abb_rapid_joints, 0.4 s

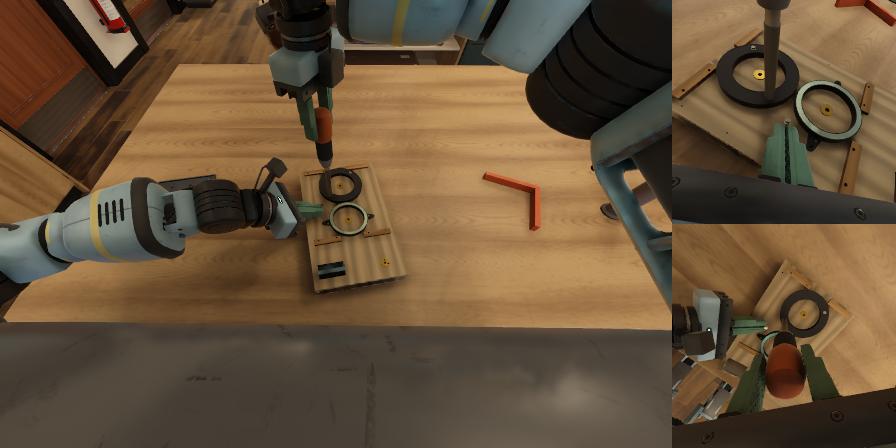R joints 133 -2 -92 62 -77 98 4, 550 34 227, -4 -7 -100, 86 -51 0, 37. L joints 90 46 -83 119 48 -36 -160, 495 49 48, 40 -68 -62, -86 -51 0, 2. Torso joints 362. Base. Camera 196 1 487, 51 1 -86, 1 -100 0
T_ROB_R: MoveAbsJ [133.1,-1.5,-92.0,61.7,-77.2,98.5,4.0], vmax, fine, tool0;
T_ROB_R: g_MoveTo 36.9;
T_ROB_L: MoveAbsJ [89.6,46.3,-82.9,118.5,48.3,-36.1,-159.8], vmax, fine, tool0;
T_ROB_L: g_MoveTo 1.8;
Set_torso [362.2];
Set_base [0.0,0.0,0.0];

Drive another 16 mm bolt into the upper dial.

T_ROB_R: MoveAbsJ [133.0,-3.4,-92.4,58.7,-77.0,99.6,2.7], vmax, fine, tool0;
T_ROB_R: g_MoveTo 0.0;
T_ROB_L: MoveAbsJ [89.5,46.0,-83.1,118.2,48.2,-36.2,-159.9], vmax, fine, tool0;
T_ROB_L: g_MoveTo 0.0;
